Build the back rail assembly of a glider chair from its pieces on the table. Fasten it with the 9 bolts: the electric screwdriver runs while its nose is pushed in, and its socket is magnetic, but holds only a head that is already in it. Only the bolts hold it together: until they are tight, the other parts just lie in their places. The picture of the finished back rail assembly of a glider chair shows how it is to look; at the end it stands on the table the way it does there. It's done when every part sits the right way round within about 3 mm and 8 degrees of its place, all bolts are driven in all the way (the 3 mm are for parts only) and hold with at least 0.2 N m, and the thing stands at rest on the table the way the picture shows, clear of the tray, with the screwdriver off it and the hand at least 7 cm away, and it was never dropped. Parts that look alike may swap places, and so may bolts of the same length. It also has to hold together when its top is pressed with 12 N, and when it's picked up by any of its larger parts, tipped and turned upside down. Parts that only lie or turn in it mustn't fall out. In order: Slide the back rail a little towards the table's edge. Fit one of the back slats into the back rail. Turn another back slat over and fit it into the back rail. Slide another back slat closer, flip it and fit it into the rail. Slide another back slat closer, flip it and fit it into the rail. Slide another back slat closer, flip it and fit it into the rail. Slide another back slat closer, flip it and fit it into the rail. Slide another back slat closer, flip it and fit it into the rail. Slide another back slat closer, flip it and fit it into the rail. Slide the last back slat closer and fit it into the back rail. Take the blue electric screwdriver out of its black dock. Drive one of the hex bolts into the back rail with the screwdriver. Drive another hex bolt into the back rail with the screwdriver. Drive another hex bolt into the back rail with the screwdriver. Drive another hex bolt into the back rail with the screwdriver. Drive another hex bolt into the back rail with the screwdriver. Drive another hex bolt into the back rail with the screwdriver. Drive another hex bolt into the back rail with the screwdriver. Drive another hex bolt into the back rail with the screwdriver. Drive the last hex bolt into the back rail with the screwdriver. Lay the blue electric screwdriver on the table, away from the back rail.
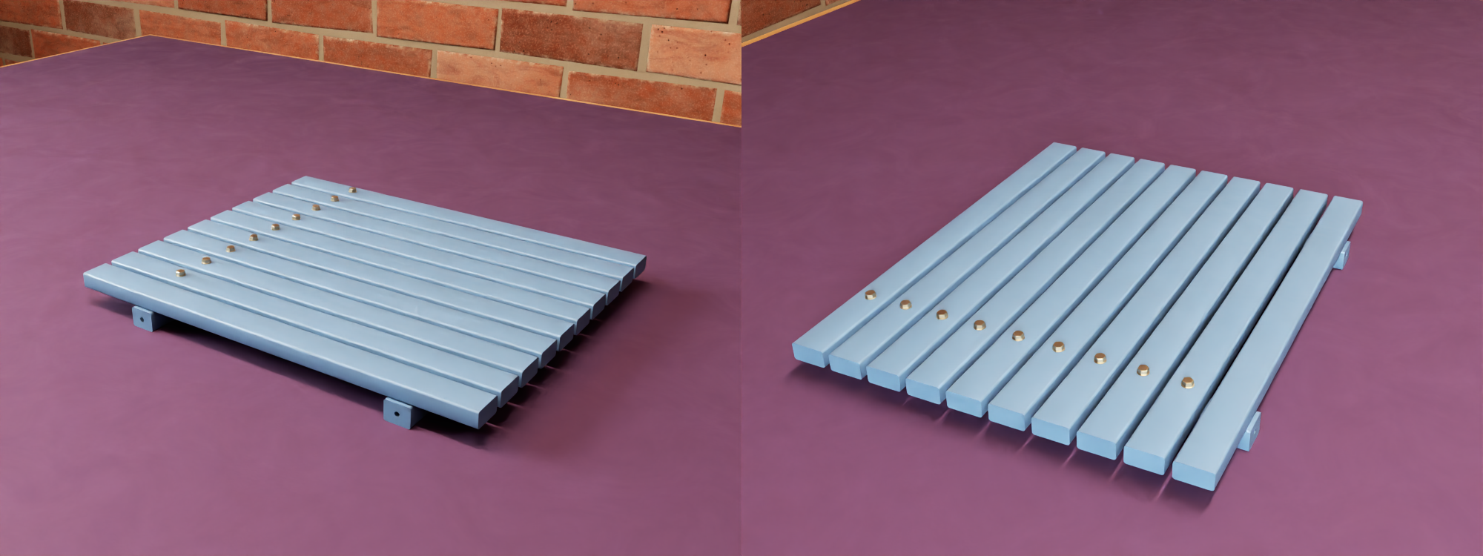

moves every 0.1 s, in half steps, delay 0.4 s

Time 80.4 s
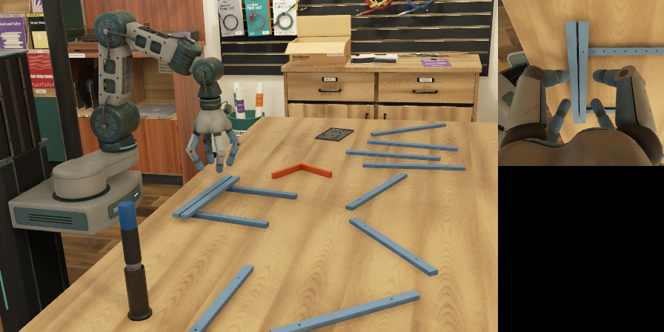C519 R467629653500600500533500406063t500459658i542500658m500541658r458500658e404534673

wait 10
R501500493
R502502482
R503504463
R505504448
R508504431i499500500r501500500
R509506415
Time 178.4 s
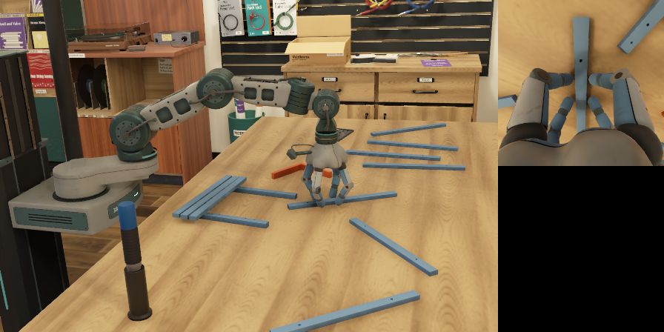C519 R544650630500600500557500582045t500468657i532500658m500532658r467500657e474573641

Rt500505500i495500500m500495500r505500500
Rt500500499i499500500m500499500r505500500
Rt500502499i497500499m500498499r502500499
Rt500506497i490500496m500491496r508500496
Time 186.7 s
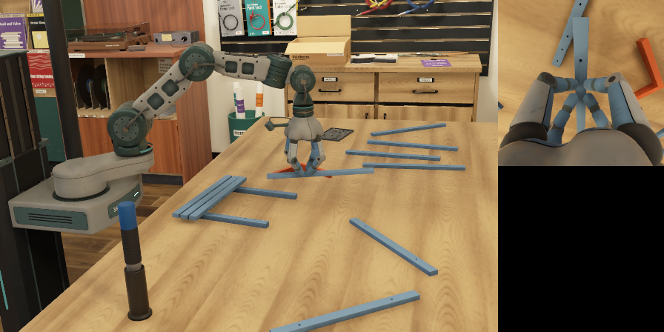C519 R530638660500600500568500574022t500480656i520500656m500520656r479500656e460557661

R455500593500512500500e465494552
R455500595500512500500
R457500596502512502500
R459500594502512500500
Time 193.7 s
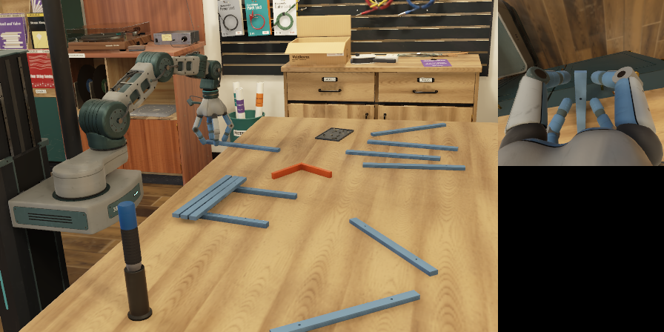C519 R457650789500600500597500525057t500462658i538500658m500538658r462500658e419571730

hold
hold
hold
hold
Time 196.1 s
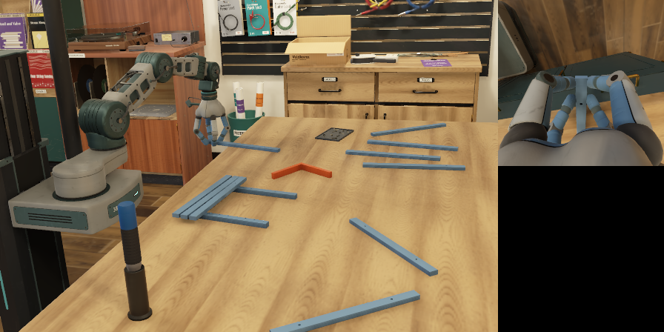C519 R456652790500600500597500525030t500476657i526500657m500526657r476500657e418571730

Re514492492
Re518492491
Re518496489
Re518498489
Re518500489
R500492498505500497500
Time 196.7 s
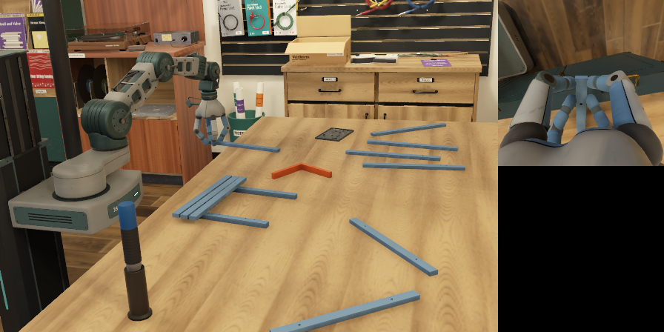C519 R456652790500600500597500525030t500477657i526500657m500526657r476500656e420570729

R499486496511500494500
R495482495516500491500
R497484495518500489500m501483492
R499490496523500486500m501483492
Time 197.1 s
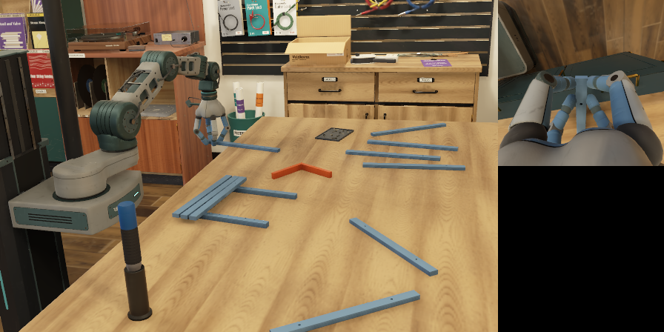C519 R456652790500600500597500525030t500477657i525500657m500526657r476500656e424570727

R499496496528500481500m501483492
R495500495539500477500
R495502493549500471500m501483493
R498504489556500466500m501484493
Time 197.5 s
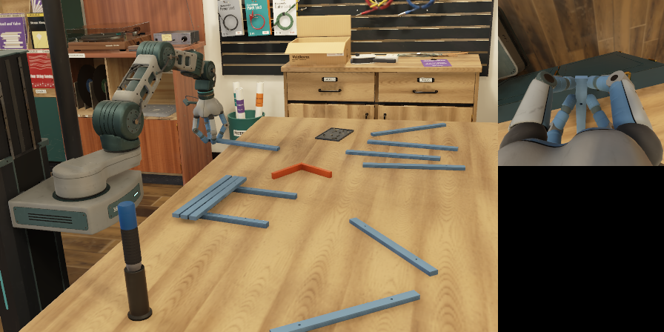C519 R456649789506599511597492525030t500477657i525500657m500525657r476500656e422560722

R496504491558500464500m501484493
R498506491560500463500m501484493
R497508493562502463500m501484493
R497508495558500464500m501484493
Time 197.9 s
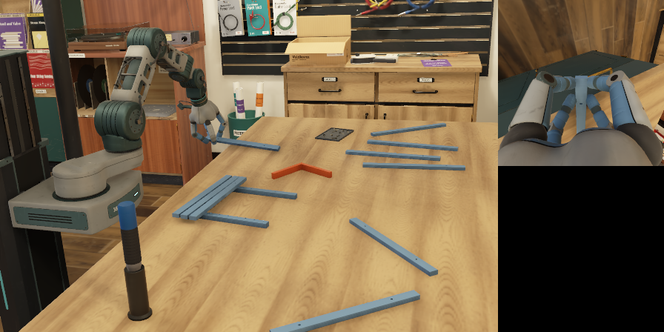C519 R456649789522590537593470519029t500477657i525500657m500525657r476500656e417549712

R498506498551500467500m501484493
R500504498547500470500m501484493e479598610
R494506501540498475500m501484493
R489508502534498480500t500510496i483499493m501484493
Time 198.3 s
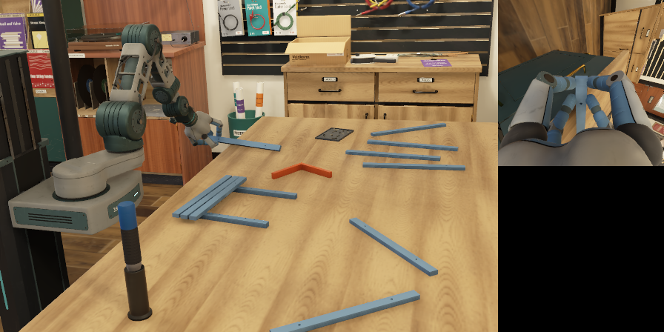C519 R457649788542559569582443499029t500477657i525500657m500525657r476500656e414548712

R498508500532502480500i483499493m501484493
R502506498533502478500i483499493m501484493r514499494
R502508498544502474500i483499493m501484493r514499494
R502510498555502468500m501484493r514499494
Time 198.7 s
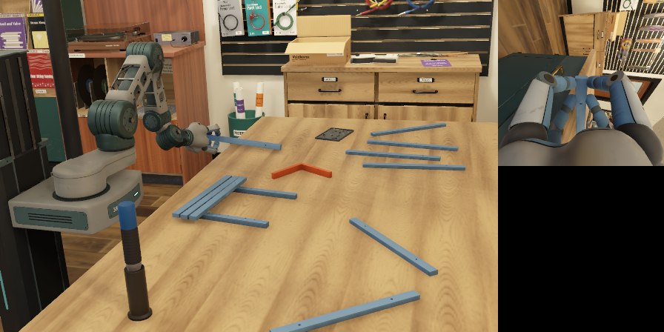C519 R456649788549524584570431479029t500477657i525500657m500525657r476500656e412565730

R500512498556500466500m501484493r515499494
R500510498549500469500i483499492m501484492r514499493e495634485
R500512498541500476500i483499492m501485492r514499493e472620476
R498514500532500480500i483499492m501485492r514499493e465606473
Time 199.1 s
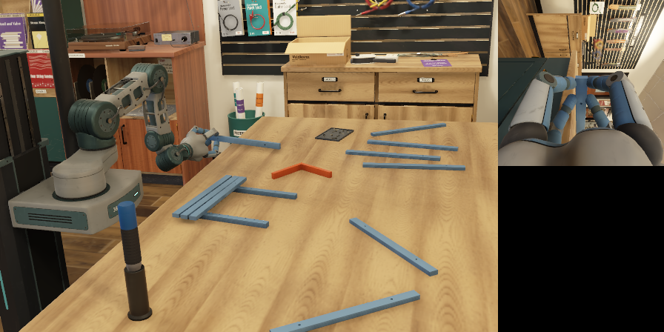C519 R456650789550494586559430461029t500477657i525500657m500525657r476500656e413584734

R500512500525500485500i483499492m501485493r514499494
R502514500518500489500i483499492m501485493r514499494e485566483
R502510502512500492500i483499492m501485493r514499494
R500508502507500495500i483499492m501485493r514499494
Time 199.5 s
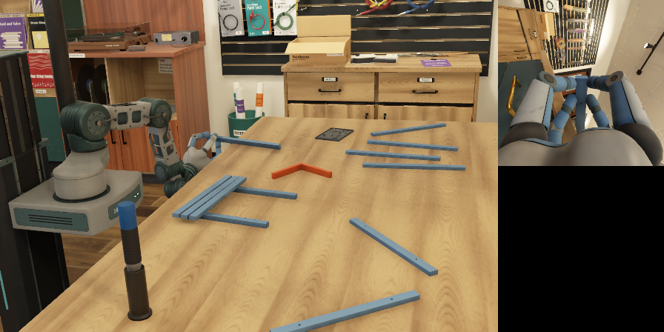C519 R456651788545454576544438436028t500477657i525500657m500524657r476500656e412612731

R502504500505500497500i483499492m501485493r514499494
R500502500504500499500i483499492m501485493r514499494
Ri483499492m501485493r514499494
R500502500500500500500t500508497i487499495m501488496r511499496
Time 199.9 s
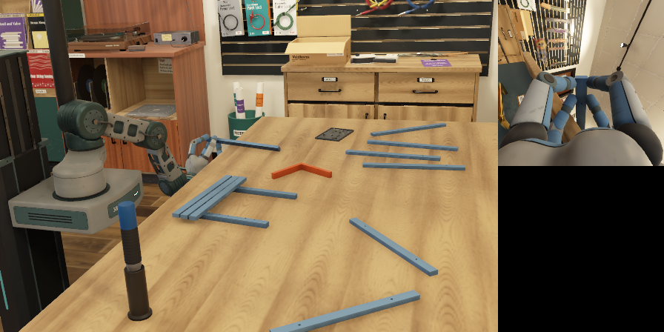C519 R456653788540438568539444427029t500477657i525500657m500524656r476500656e408627727

R500500500t500503499i496500499m500496499r504500499
Rt500499500i501500500m500501500r499500500
Rt500497500i503500500m500503500r497500500
Rt500495500i505500500m500505500r495500500
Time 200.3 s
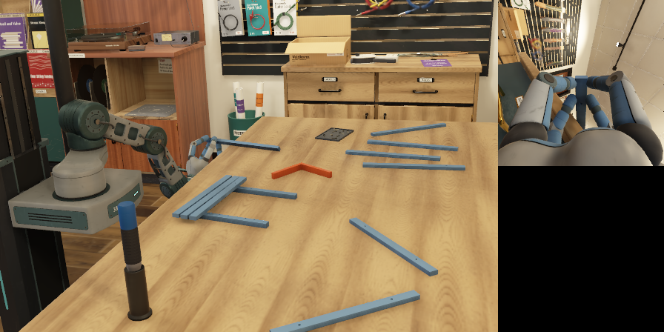C519 R456653788539436566538446425029t500477657i525500657m500525656r476500656e408630726

Rt500493500i505500499m500506500r493500500
Rt500493500i505500499m500506500r493500500
Rt500496500i502500500m500502500r497500501
Rt500494500i505500500m500505500r495500501
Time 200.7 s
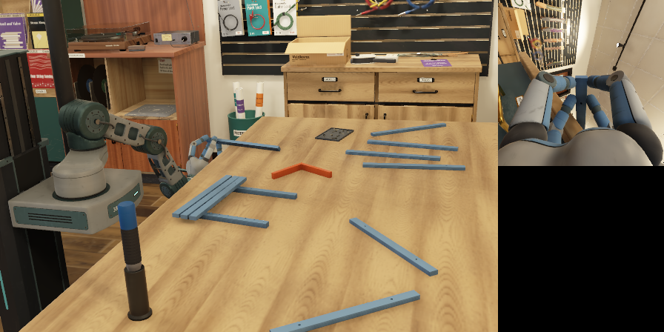C519 R456653788539436566538446425033t500475658i527500658m500527657r474500657e408630726

Rt500494500i506500500m500506500r494500500
hold
R500500500
Rt500495500i506500500m500506500r494500500
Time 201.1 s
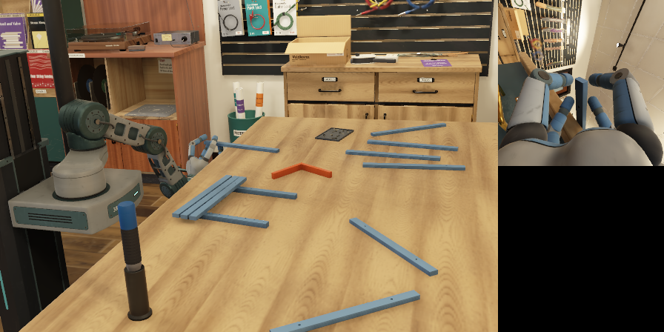C519 R456653788539436566538446425046t500467657i532500657m500533657r467500657e408630727

Rt500494500i507500500m500506500r493500500
hold
Rm500503500
hold
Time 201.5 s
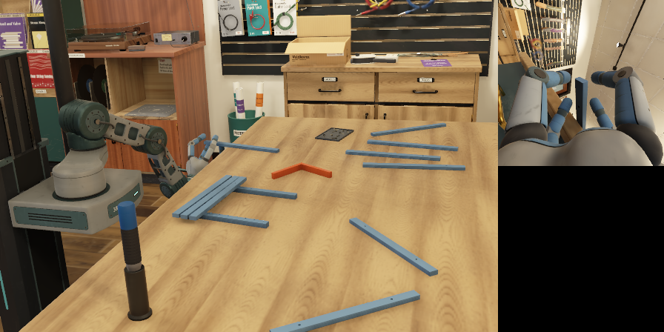C519 R456653788539436566538446425057t500462658i538500657m500538657r462500657e408630726

hold
hold
hold
hold
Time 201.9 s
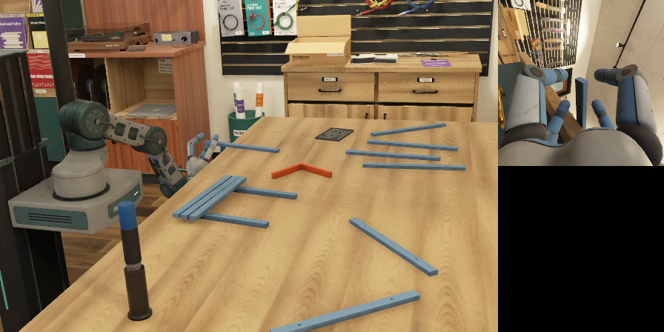C519 R456654788539436566538446425069t500456658i545500657m500544657r455500657e408630726

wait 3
R498500498495500503500
R497500495486500508500t500499500i501500500m500502500r499500500
R495500493477500514500
R494500491468500518500t500498500i502500500m500502500r498500500
R494498487459500523500
R494494487451500529500
R492490488447500532500
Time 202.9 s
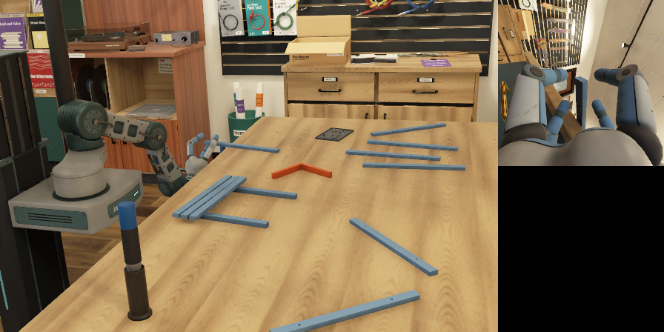C519 R455654788541442570540442429071t500455658i545500657m500545657r455500657e408626727

R491488492444500534500
R495488493454500528500e486392522
R501490496468502518500
R500492500477502514500
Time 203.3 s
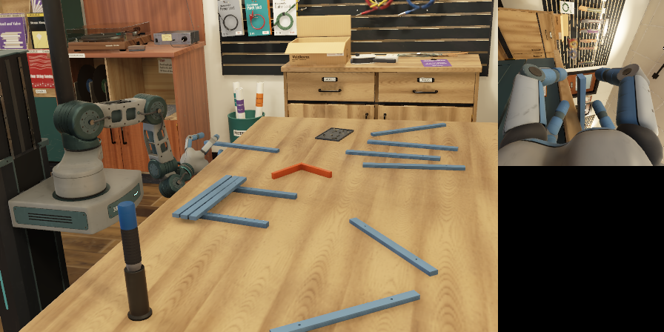C519 R454654785549475584552431449073t500454658i546500657m500546657r453500657e410605731

R502492500479500512500
R500492500479500512500
R502492500479502512500
R504490503484502509500
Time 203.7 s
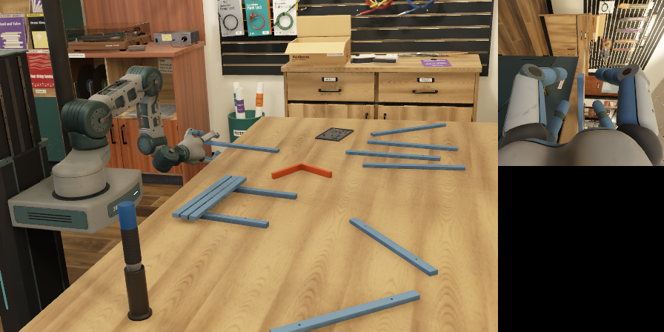C519 R453653784550510586564429470074t500454658i546500657m500546657r453500657e408582735

R502492498486500508500
R503494496486500508500
R499494496486500509500e513444423
R494496497486500509500
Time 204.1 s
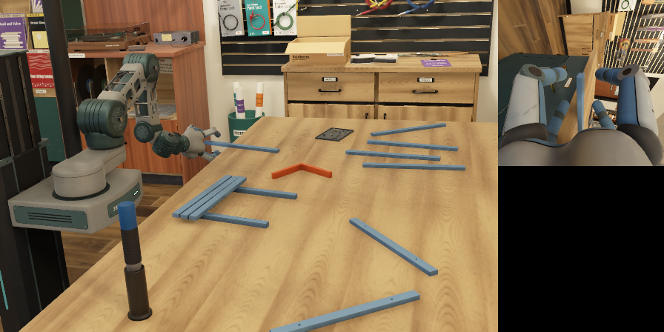C519 R453652784549527583570432480074t500454658i546500657m500546657r453500657e407572736

R490498498484498509500
R491496502484496509500
R498494502486498509500
R502490500479500514500i499500500r501500500
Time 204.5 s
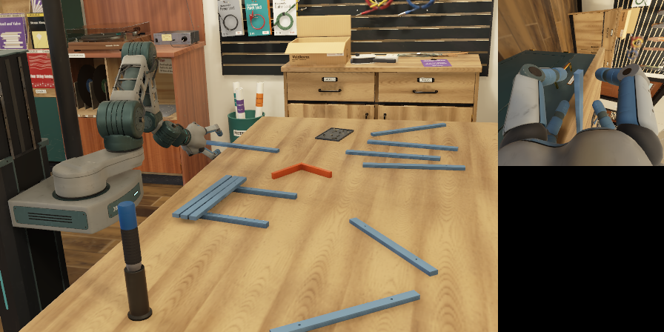C519 R454651783548537579574434486074t500454658i546500657m500546657r453500657e408562727

R506484501460500525500
R510476502447496532500t500502500i498500500m500498500
R516470503439490531500t500505499i494500499m500493499r506500499
R526468503436484526500t500510498i487500497m500486497r513500497
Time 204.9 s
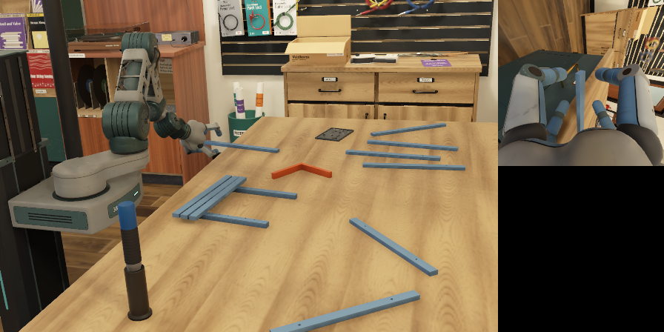C519 R453651783546549575578438493074t500454658i546500657m500546657r453500657e411553715

R543466500437474520500t500515496i478500494m500478494r522500494
R551468498442462515500t500511497i484500496m500484496r516500496
R554474496451454509500t500495502i507500503m500507503r494500503
R546484493463446503500t500491503m500514504
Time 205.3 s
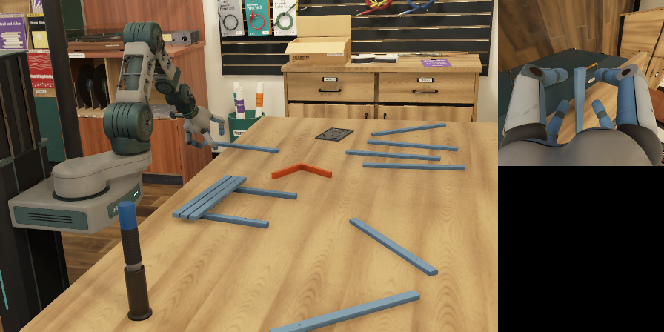C519 R455647783531580551588456517067t500457657i543500657m500543657r456500657e417545701

R537494489474440497500r487500504
R529500487483434493500i505500501m500506501r495500501
R527500487487432491500
R525500487489432492500
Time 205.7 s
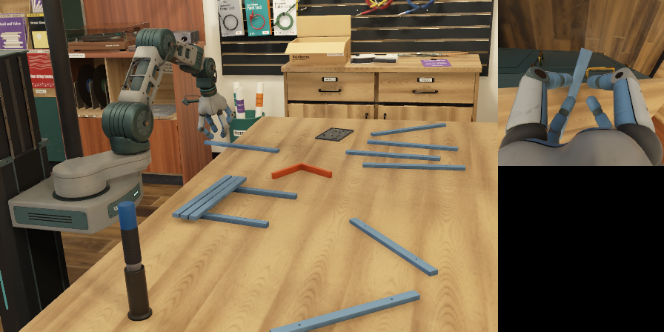C519 R464641782513597522580477555048t500464656i532500655m500531655r468500655e425550706

R525502489491432492500
R523502486491432494500t500501500m500499500
R523500486491432494500
R525500489491432494500
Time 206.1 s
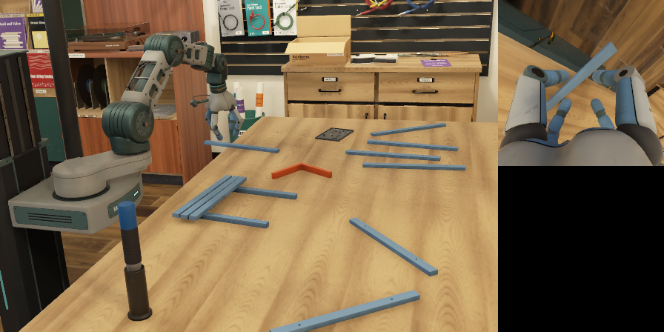C519 R471641779508599515543483589063t500459657i541500658m500541657r460500657e431555709

R525500489491432494500
R523500488491432494500t500501500i497500500m500498500r503500500
R521500488493430497500i499500500m500499500r501500500
R523500486493430497500
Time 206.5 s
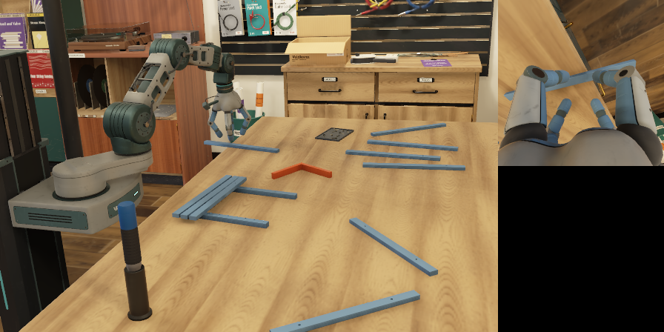C519 R475641776506599512495489599061t500460657i540500657m500540657r460500657e435558708

R525502487493432497500m500501500r499500500
R523500486493432497500m500500501
R521500488492430498500
R523500486494432499500
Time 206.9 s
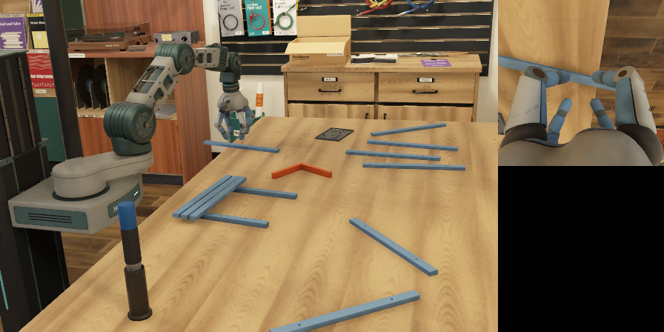C519 R480641773504600508446495584059t500461657i539500657m500539657r461500657e438562709

R523502486494432499500
R523502486494434499500m500499499r501500500
R521500488496440501500
R516500489496450501500
